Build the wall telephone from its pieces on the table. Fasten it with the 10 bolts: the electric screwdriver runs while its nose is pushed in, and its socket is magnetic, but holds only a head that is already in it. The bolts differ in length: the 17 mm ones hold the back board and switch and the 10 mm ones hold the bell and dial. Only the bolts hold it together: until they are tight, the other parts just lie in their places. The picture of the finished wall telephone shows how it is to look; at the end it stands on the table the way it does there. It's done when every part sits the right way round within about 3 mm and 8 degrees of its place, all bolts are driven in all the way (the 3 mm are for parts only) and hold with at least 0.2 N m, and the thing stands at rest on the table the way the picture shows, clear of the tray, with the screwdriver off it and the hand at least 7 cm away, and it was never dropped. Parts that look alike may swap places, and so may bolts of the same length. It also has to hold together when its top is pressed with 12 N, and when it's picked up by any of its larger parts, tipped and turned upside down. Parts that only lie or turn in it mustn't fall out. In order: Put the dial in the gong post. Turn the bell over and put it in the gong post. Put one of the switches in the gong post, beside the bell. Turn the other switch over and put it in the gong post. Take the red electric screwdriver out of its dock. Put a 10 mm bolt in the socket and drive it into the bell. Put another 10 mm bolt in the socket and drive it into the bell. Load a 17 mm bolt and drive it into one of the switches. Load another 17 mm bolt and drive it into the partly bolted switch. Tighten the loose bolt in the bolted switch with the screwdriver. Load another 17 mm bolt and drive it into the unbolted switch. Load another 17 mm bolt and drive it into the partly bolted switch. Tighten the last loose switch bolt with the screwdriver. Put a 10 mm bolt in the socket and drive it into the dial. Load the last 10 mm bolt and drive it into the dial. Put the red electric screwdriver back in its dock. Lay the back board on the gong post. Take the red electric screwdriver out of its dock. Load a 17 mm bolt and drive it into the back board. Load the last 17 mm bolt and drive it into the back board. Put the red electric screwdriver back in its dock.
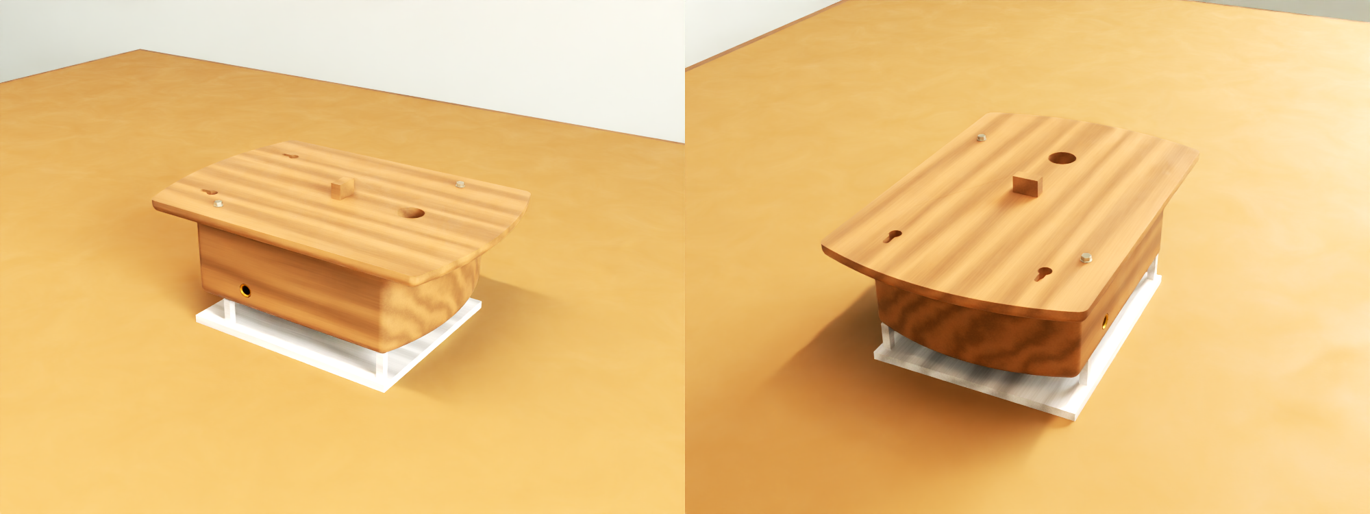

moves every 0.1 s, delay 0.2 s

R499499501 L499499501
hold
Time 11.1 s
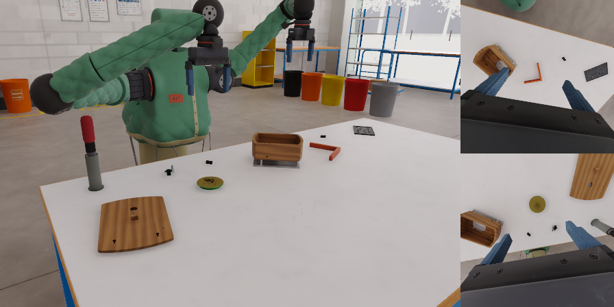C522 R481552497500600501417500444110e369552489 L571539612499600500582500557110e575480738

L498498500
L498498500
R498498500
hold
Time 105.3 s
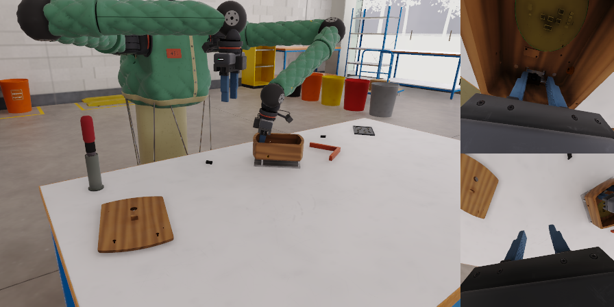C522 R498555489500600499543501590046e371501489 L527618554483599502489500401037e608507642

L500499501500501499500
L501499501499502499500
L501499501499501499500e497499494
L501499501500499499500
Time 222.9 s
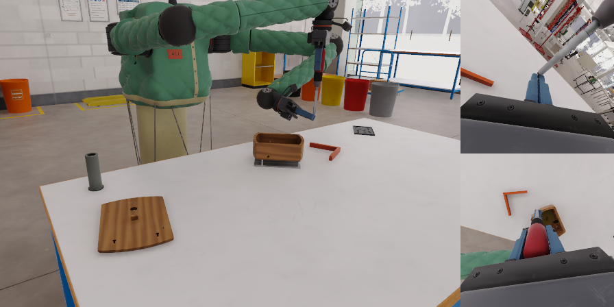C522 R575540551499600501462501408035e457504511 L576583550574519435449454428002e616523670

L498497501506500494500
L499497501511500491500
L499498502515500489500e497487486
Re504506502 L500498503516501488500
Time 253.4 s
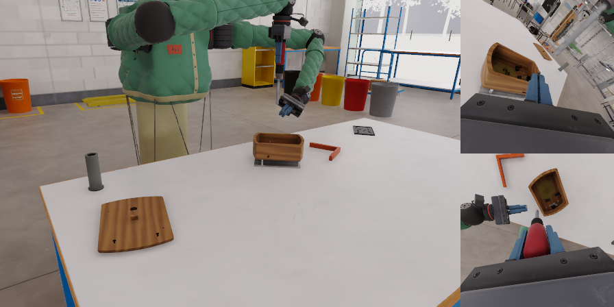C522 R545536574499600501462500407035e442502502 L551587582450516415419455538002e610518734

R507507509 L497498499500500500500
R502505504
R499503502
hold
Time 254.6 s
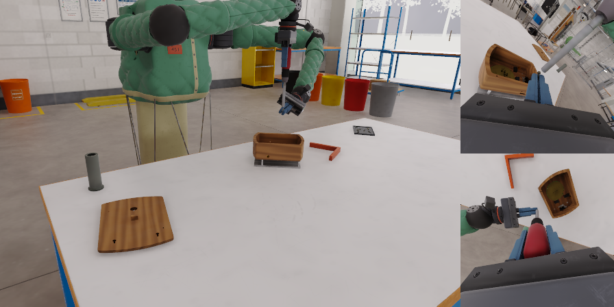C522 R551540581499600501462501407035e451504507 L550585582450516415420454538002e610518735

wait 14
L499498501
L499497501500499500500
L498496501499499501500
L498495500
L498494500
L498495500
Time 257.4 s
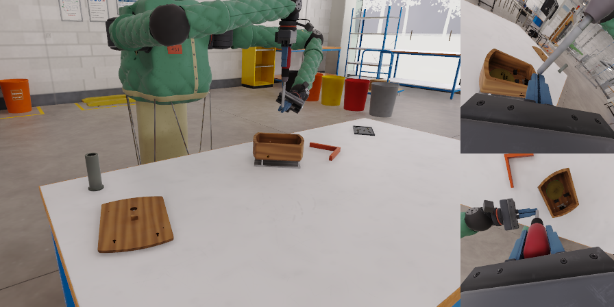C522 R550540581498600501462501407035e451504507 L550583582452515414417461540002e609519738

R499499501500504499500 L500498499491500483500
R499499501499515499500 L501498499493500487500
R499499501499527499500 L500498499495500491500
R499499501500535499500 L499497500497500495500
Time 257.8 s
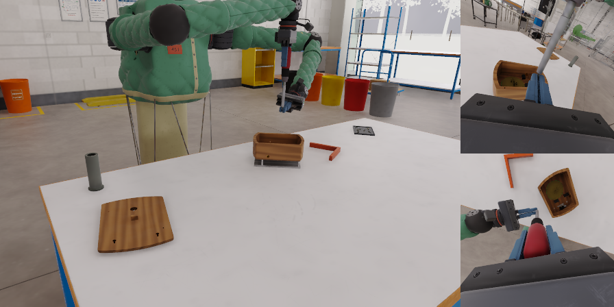C522 R551540581498600501460500408035e451504507 L550583582456516412410489543002e608522740

R499499501500538499500
R499498500500538499500e502495502
R499498500500539500500
R499498500500539500500
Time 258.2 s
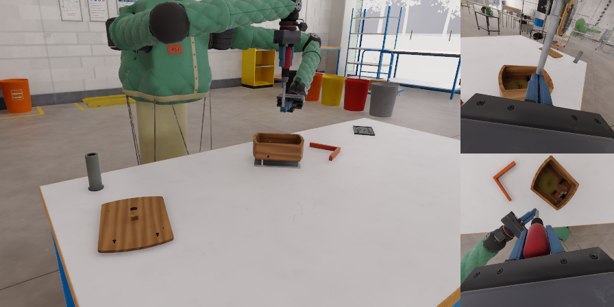C522 R551540582499600501422500438035e451502507 L551583582457516411410499543002e608523741

R499497500499538500500
R498498500499534500500 L498499500
R498498500499526500500
R498498500500510500500
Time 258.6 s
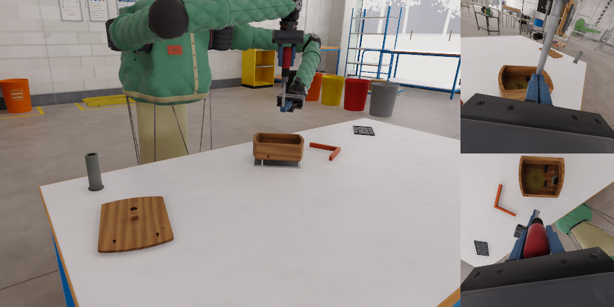C522 R551540582500600501400500492035e451499507 L551583581457516411410499543002e608524741

R498498500500497500500
R498498501499495500500
hold
hold
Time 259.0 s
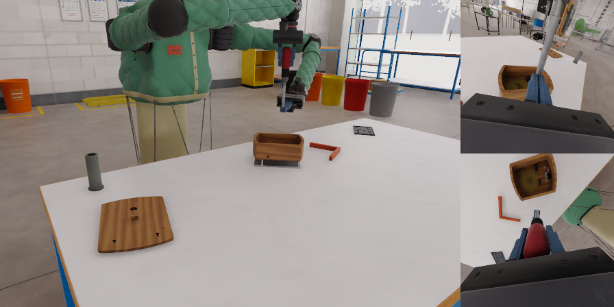C522 R551540582500600501401500511035e450499507 L551583581457516411410499543001e608524741

hold
hold
hold
hold
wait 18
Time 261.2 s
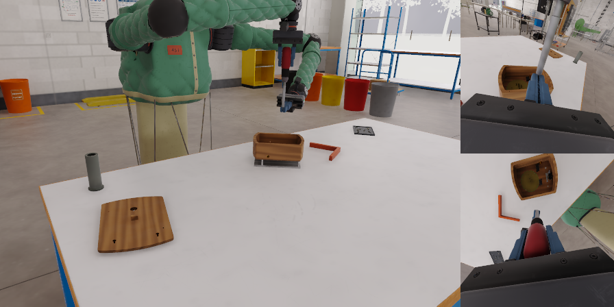C522 R551540583500600501400500509035e451499507 L551583581457516411410499543001e608524741

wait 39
L498499500500500500514
hold
hold
hold
hold
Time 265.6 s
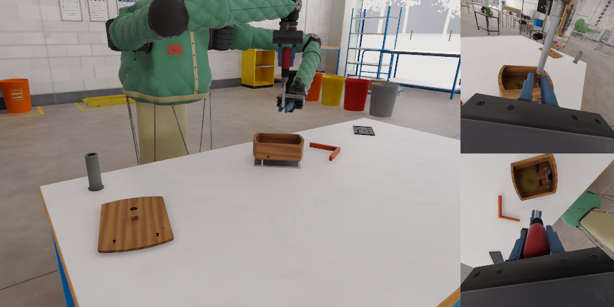C522 R551540583500600500400500509035e451498507 L551583581457516411410499543015e608524741

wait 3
L498499501
L500500503
R499497500 L502501507500499501495
R498495499 L507502512501499503500
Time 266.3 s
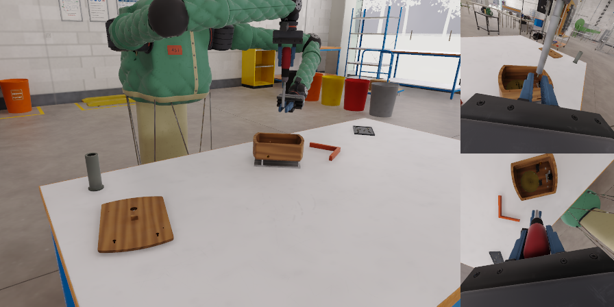C522 R551540583500600500400500509035e451498508 L551583582457516411410499543015e608524741

R496493498 L513504515503499506500
R490495493 L519505516505497510500
R483500486 L522505515506496514500
R475509477 L523504514506497515500
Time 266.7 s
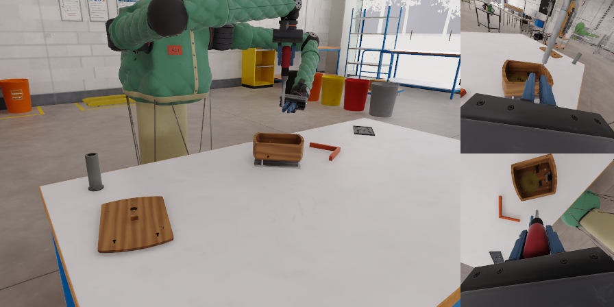C522 R550539582500600500400500509035e450498507 L556585587458515411409491541010e606522746

R470517471 L524504513507497515500e497494507
R467522468 L525504514508497516500
R467522469 L525504514509498515500
R469524473500500500500 L525506515510498515500
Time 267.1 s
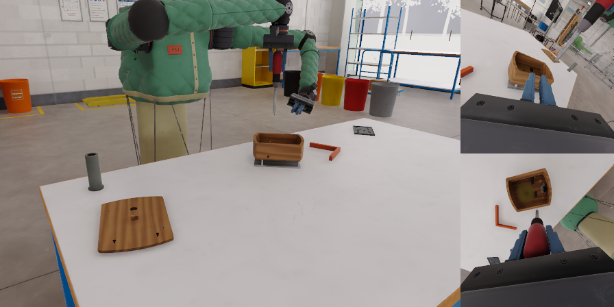C522 R539545571500600501400500509035e438501501 L567588593459515410412466534010e603519752

R475524478 L524504514510498515500
R481526485 L525505515511498515500
R487526491 L525506515512499514500
R491525497 L525506515512499514500
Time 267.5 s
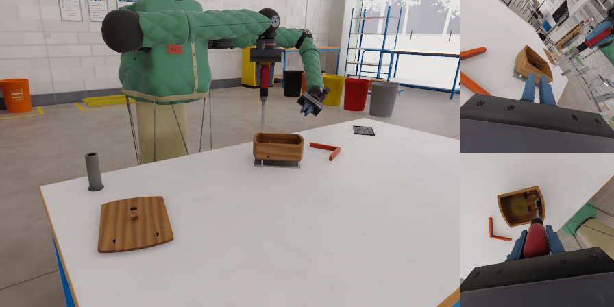C522 R528557559500600501400500509035e422509494 L579590600458518411422442525010e600518758

R494524499 L524505515513498513500
R496519500 L524505515515497513500
R496514501 L525506515516497513500
R496508501 L524506515516496512500
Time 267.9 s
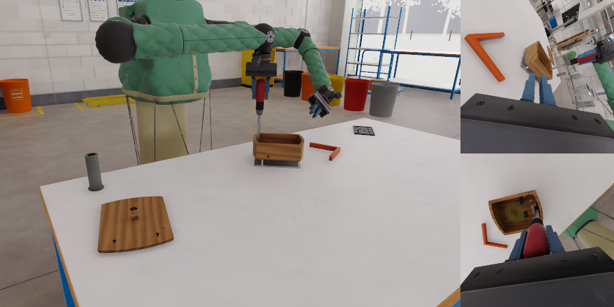C522 R525568557500600501400500509035e417516492 L590594607455526414436424510010e598517762

R498504500 L524505515517496512500
L525505515517495512500
L525506515518494511500
L525506515519493511500e502503497
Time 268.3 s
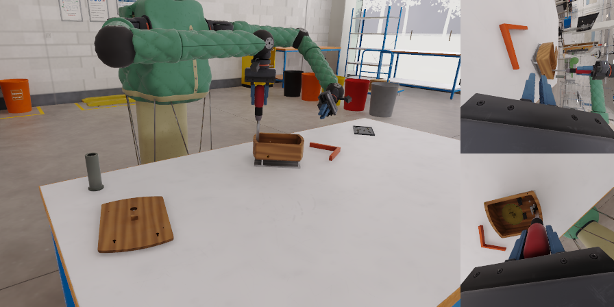C522 R524573557500600501400500509035e417519492 L602597613454537419452413487010e596517765

L524506515519492510500
R498498500 L525506516520491510500
L525506515521490509500
L525507515521488508500
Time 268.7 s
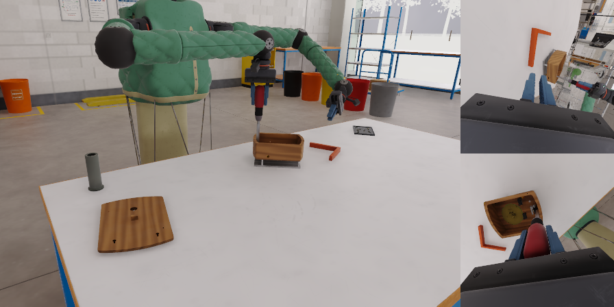C522 R524573557500600501400500509035e417519492 L613601620456552427470414458010e595517766

L525506515521487508500
L525506516521486507500
L525506516521484506500
L526507516521483505500
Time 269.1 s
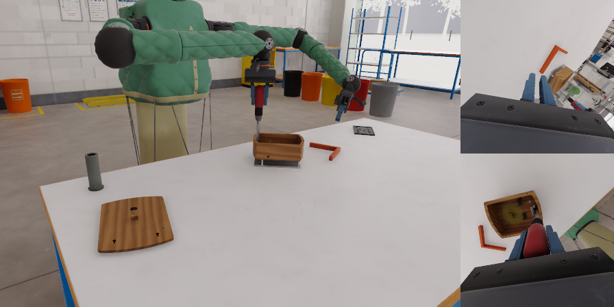C522 R524573557500600501400500509035e416519492 L625605627460567438492430429010e595517766

L526506516521482505500
L526506516521481504500
L526506516521479502500
L526506517520478501500
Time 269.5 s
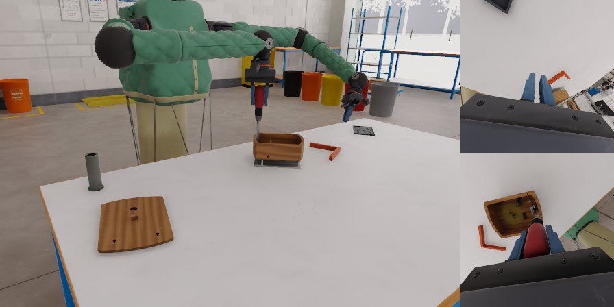C522 R524573557500600501400500509035e416519492 L638609635468582452519456412010e596516764

L526506517520477500500
L527506517519475499500
L527505517519474498500e510499483
L526504517518474496500
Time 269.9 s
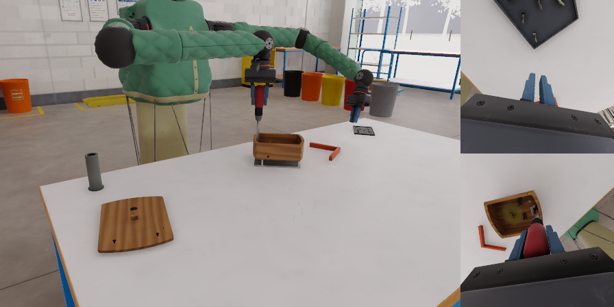C522 R524573557500600501400500509035e416519492 L650612643480593470550484415010e598516762

L526504516517473494500
L523507516515475494500
L521508514513478494500e511500479
L515510510509484495500
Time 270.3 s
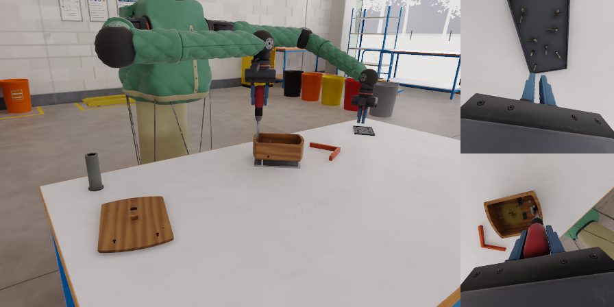C522 R524573557500600501400500509035e416519492 L662615651493599490580499440010e600516758

R498498500 L509512506506490497500
L503511504503495498500
L500506501
hold
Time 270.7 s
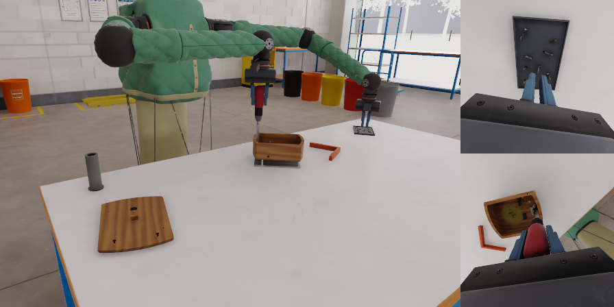C522 R524573557500600500400500509035e416518492 L668621655500600502591501458010e603516753

hold
hold
hold
hold
hold
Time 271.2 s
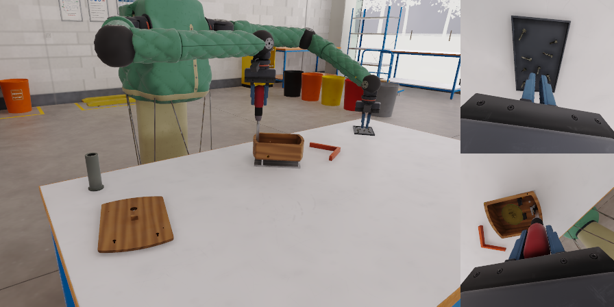C522 R524573557500600500400500509035e416518492 L668622655501600502591500459010e603516752

hold
hold
hold
hold
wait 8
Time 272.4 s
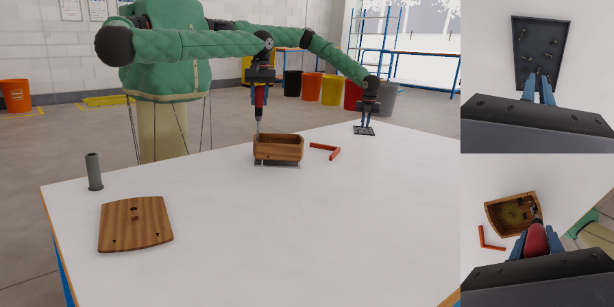C522 R524573557500600501400500509035e416518492 L668622655501600502591500459010e603516752

hold
hold
hold
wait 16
L499499500
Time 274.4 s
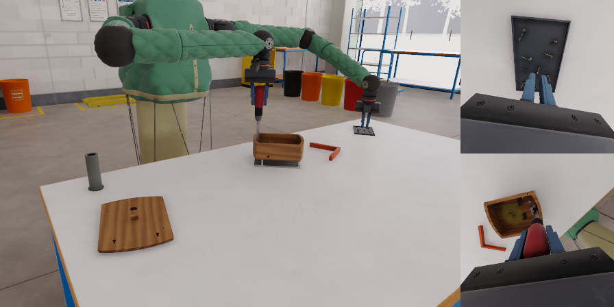C522 R524573557500600501400500509035e416518492 L668622655501600502591500459010e603516752

R498498501 L499503501
L499506502
R497500501 L499507502
R497502502 L499507501
R498504501 L499505500
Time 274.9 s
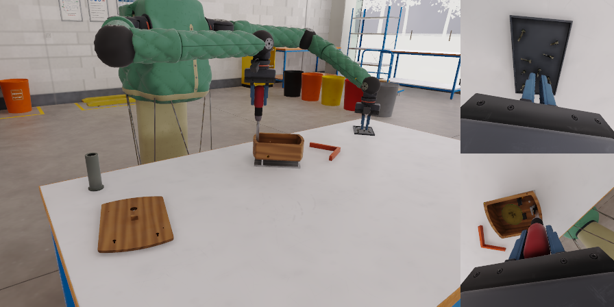C522 R524573557500600500400500509035e416518492 L668625656500600502591500459010e603517752

R498504500 L499502500
R498503500 L498500500
R498501501
hold
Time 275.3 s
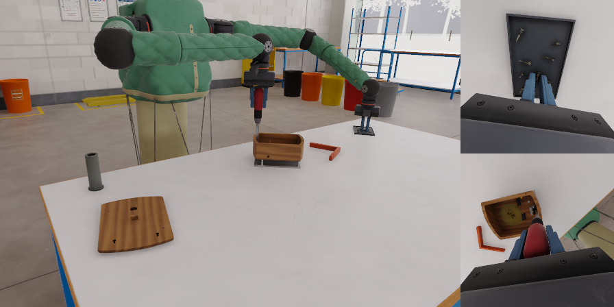C522 R524575558500600501400500509035e416520492 L669627656501600502591500459010e604517751

R499498500
hold
hold
hold
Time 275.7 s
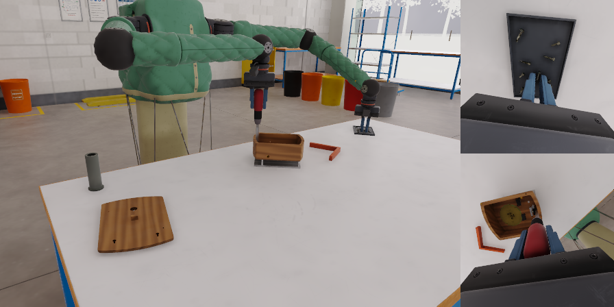C522 R524576558500600501400500509035e416520492 L668627655501600502591500459010e604517751

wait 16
R498498501 L499498500500500500490
R498499501
hold
R499500500
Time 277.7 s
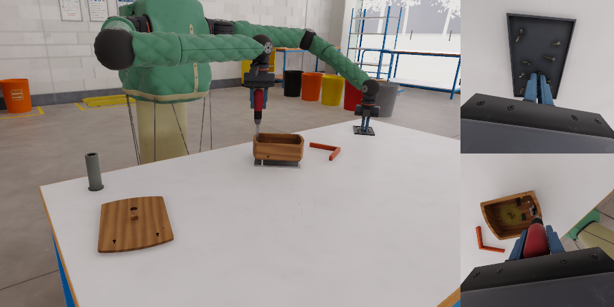C522 R524576558501600500400500509035e416520492 L668627655500600502591500459002e604517751

R499500500
R498500501
R498499501
hold
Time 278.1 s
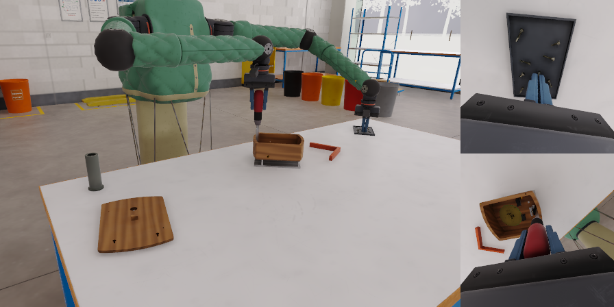C522 R524577558500600501400500509035e416521492 L668627655500600502591500459002e604517750

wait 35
R499499500 L498495501
R499500500 L498491501
R498501501 L496484499500502499500
R498503501 L491477496499505498500
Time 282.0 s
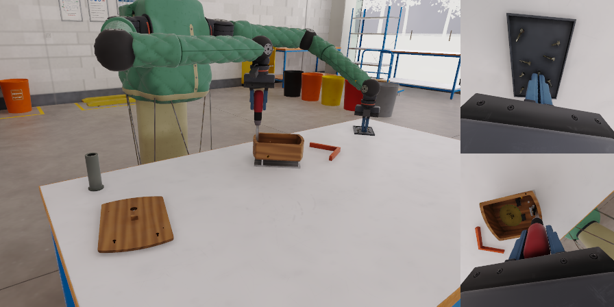C522 R524577558500600501400500509035e416521492 L668627655500600502591500459002e604517751

R498503500 L483476489496512498500
L474479482494520497500
L467485477493525495500
R499502500 L462489472491529494500
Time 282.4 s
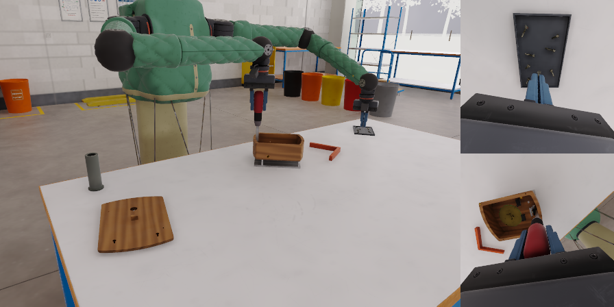C522 R524578558500600500400500509035e416521492 L665619653503600499587497450002e602516755

L458491469490531493500
L458491470490531492500
L457491470490531492500
L457492470491530492500
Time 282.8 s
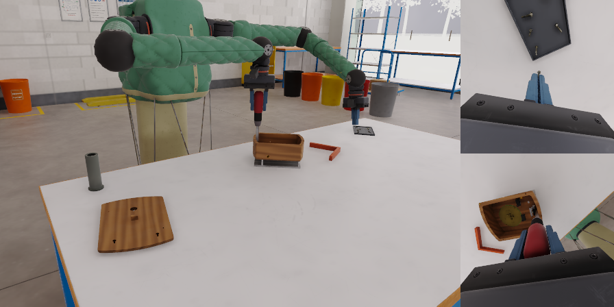C522 R524578558500600501400500509035e416521492 L649614641509598485558483420002e599515759

R499502501 L457492470491530491500
L455491470490531490500
L455491470490530490500
L454491469490529490500
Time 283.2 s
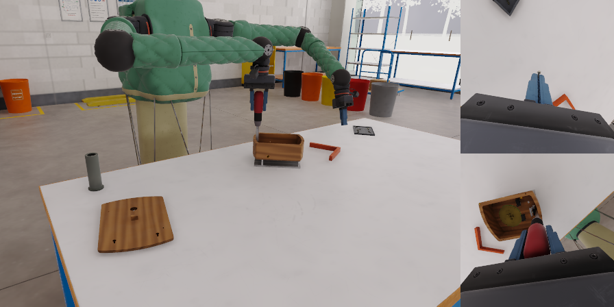C522 R524578558500600500400500509035e416521493 L631611626510594467512466407002e599515761

L455491470489529489500
R498502500 L456490472489528489500
L454490471489528488500
L454490471488528488500e510503481
